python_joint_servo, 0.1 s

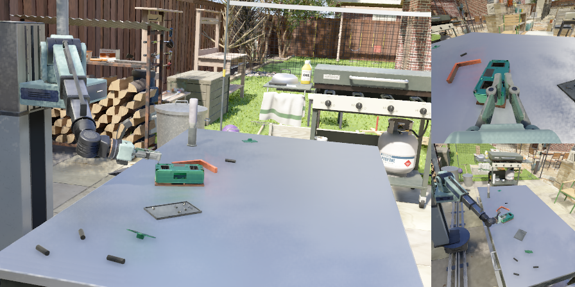R joints 55 68 113 113 81 -82 71, 608 -411 109, 85 48 -20, 49 -87 -3, 6. Torso joints 675. Base. Camera 1145 -2028 555, -20 95 -23, 98 21 5
arm.servo_j([0.959, 1.194, 0.113, 0.113, 1.416, -1.424, 1.248])
arm.gripper.move(0.006)
torso.move(0.675)
base.move(0.000, 0.000, 0.000)

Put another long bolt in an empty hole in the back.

arm.servo_j([0.959, 1.156, 0.115, 0.115, 1.459, -1.445, 1.208])
arm.gripper.move(0.000)
